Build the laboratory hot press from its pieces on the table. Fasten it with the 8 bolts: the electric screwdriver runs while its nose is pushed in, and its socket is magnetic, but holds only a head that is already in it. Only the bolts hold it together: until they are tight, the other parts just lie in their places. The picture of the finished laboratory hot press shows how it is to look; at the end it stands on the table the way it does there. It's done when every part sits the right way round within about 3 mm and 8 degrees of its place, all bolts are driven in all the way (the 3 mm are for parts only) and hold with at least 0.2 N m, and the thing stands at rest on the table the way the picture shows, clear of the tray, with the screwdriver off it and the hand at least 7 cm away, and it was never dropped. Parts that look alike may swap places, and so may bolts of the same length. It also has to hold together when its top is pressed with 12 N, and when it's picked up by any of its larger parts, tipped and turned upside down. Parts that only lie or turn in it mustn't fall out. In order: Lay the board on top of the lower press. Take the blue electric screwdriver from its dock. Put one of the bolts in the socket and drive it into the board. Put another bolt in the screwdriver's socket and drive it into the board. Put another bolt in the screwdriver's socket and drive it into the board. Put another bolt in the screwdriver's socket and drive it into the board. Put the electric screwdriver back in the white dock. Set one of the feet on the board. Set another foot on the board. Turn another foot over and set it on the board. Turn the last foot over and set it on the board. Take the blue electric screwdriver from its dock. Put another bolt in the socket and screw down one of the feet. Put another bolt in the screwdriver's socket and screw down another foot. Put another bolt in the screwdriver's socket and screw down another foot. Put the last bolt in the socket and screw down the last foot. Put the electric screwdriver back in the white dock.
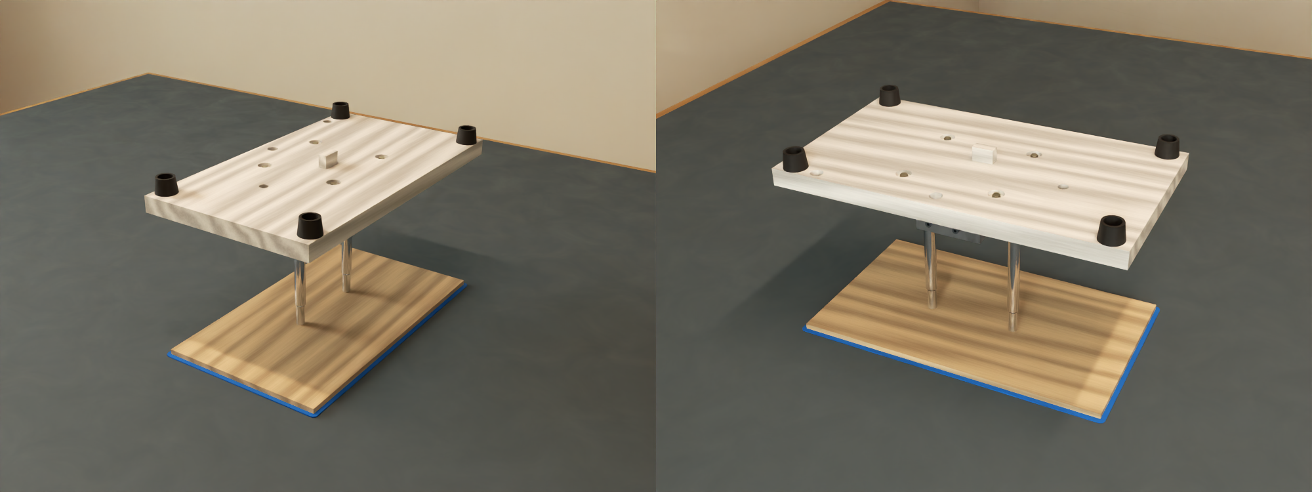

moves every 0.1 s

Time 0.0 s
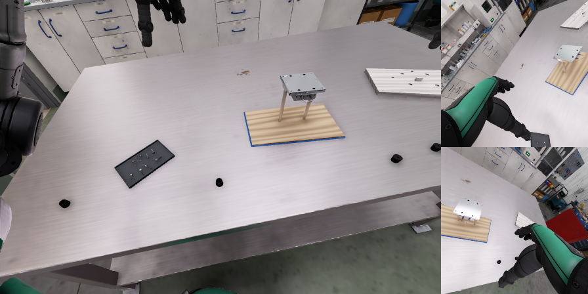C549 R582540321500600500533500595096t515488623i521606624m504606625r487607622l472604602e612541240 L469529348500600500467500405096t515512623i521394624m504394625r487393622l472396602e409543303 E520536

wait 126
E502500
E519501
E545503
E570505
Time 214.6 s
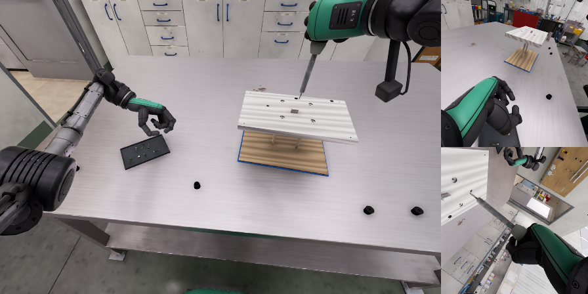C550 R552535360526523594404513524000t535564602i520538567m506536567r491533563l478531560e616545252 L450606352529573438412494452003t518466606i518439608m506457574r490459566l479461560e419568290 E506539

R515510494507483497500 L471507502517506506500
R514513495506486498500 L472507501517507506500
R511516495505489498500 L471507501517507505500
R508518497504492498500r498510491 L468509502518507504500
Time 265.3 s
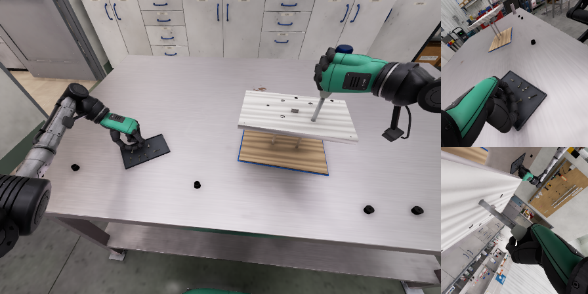C549 R559556359503510599401516502000t535564602i520538567m505537567r491533563l478531560e621553238 L423623352504598482401502490000t518459605i519446607m506455563r490457556l478459551e410574282 E506539

R499497501 L515487498490492496500
R499495500500500499500 L525486497488490494500
R499491499 L530487495488490492500
R500486499 L530488495488490491500
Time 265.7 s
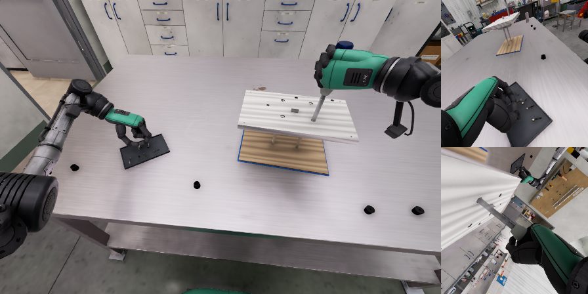C550 R559555358503512599401516501000t535564602i520538567m505537567r491533563l478531560e620552238 L431618351514594468403507477000t518459605i519446607m506455563r490457556l478459551e412575282 E506539

R500481498500503501500 L528490493488490490500
R498478498500505501500 L527490494488491490500
R492476496501508501500 L525492495488492490500
R487476493503511501500 L522493496489493491500
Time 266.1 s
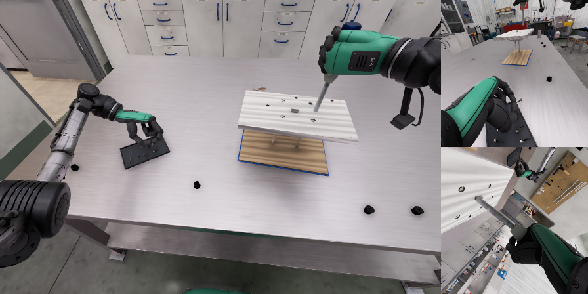C550 R558545358510510599402515508000t535564602i520538567m505537567r491533563l478531560e620551239 L445612348534582454409515461000t518459605i519446607m506455563r490457556l478459551e416579281 E506539

R483478490505514502500e490521511 L522493496489494491500
R481481488507515503500r498511491 L524491495487495491500
R480485486507516505500 L526491494485495492500
R477489485508517505500 L527491495484496493500
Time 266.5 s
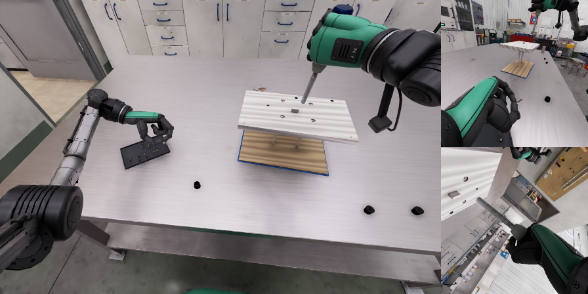C550 R551538353529502596405510529000t535564602i520538567m505537567r491533563l478531560e615562245 L456608345547567443415518450000t518459605i519446607m506455563r490457556l478459551e421582281 E506539

R474493485507517506500l499510488 L527491496483496494500
R470497486506516507500 L528491496482497494500
R469501487503516507500 L527492495482498495500
R468502489501517507500m500508493 L527492495482498497500
